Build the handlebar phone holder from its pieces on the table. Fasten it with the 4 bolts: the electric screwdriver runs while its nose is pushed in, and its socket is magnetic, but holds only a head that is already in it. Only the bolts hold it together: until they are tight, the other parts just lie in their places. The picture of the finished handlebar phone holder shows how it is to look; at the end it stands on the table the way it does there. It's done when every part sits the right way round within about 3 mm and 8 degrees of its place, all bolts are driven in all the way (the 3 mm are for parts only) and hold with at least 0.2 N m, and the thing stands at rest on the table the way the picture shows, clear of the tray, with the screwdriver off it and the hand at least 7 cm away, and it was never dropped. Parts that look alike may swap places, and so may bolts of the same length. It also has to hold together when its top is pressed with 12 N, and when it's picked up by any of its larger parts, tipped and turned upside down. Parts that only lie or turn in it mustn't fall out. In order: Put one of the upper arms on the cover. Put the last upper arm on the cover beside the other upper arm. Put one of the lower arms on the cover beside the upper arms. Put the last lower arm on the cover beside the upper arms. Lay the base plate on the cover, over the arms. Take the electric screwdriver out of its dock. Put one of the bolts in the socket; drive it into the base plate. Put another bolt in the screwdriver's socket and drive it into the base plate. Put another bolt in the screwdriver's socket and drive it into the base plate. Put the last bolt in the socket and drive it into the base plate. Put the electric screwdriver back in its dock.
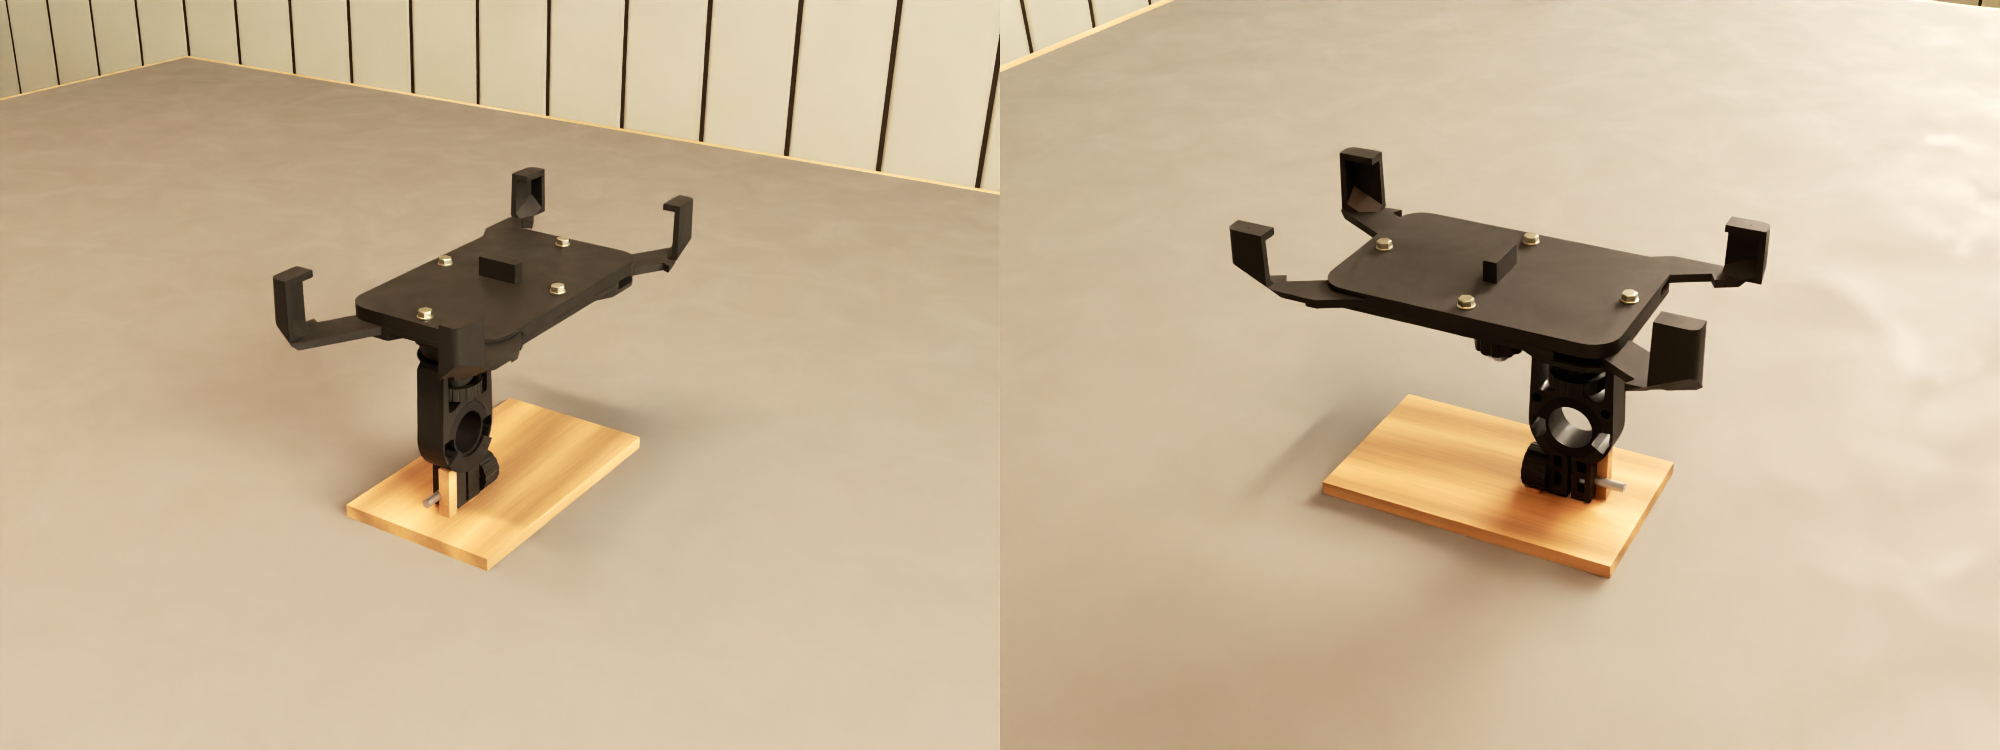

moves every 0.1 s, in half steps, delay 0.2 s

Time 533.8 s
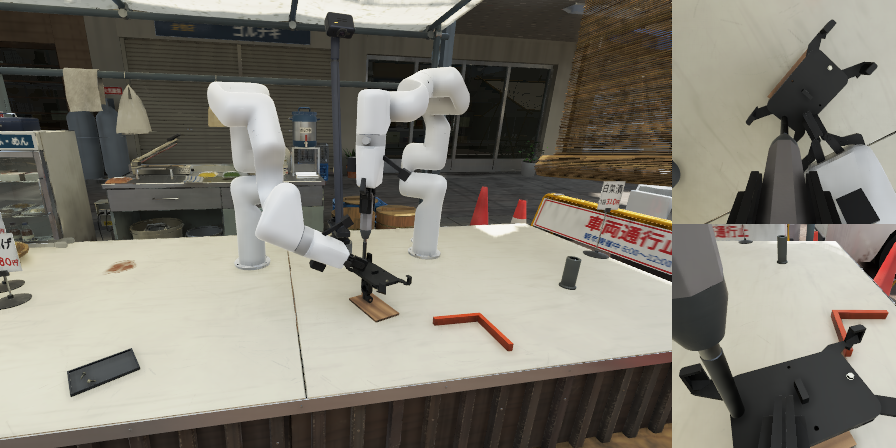C517 R515591457588544517519500402000e431484507 L518554467499600500467499406030e581481553

hold
hold
L501512503
hold
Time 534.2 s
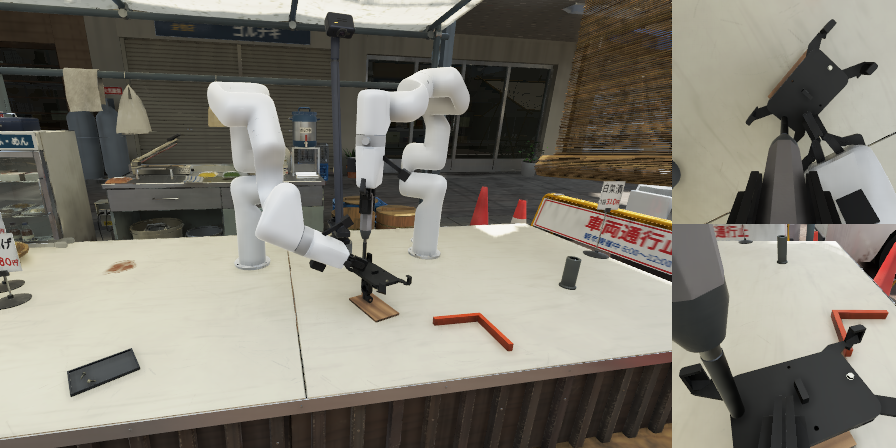C517 R515591457588544517519500402000e431484507 L518554467499600500467500406030e581481552

hold
hold
hold
hold
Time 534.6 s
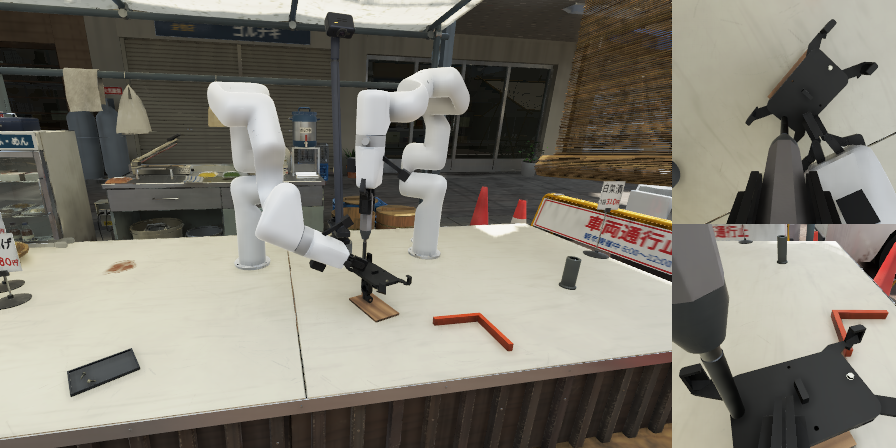C517 R515591457588544517519500402000e431484507 L517554467499600500467500406030e581481552

hold
hold
hold
hold
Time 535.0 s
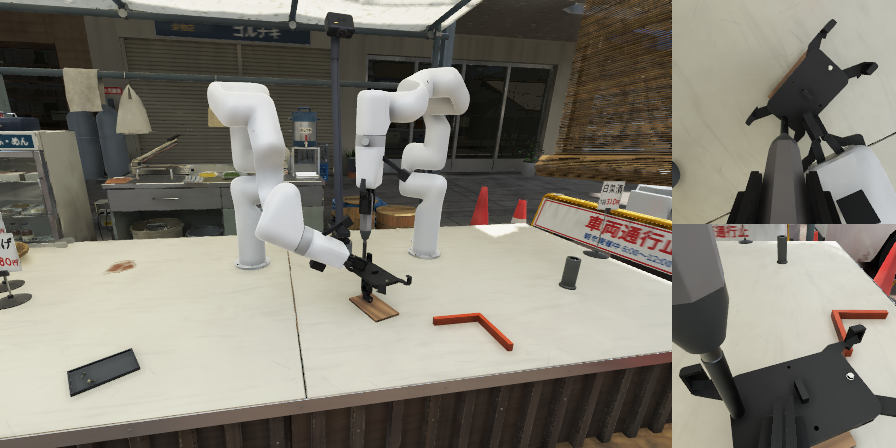C517 R515591457588544517519500402000e431484507 L517554467499600500467500406030e581481552

hold
R500502500
R500504500 L502512501
R500506500
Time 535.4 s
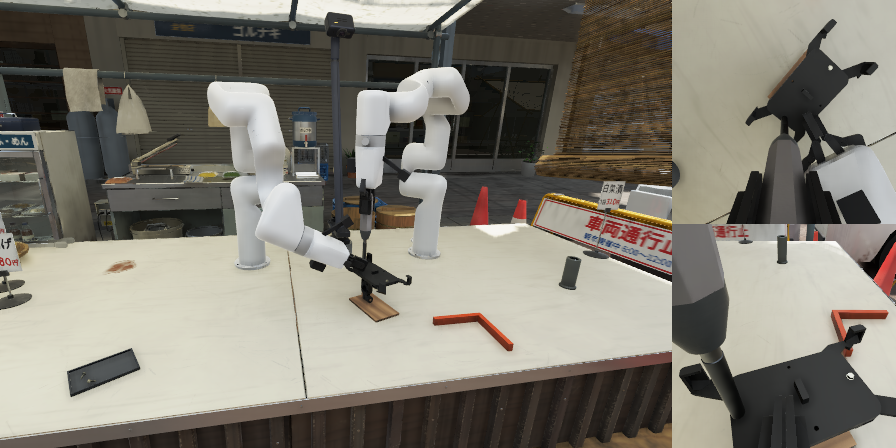C517 R515591457588544517519500402000e431484507 L518554467499600500467500406030e581481552

R500506500
hold
R500504500
R499506502 L502512501
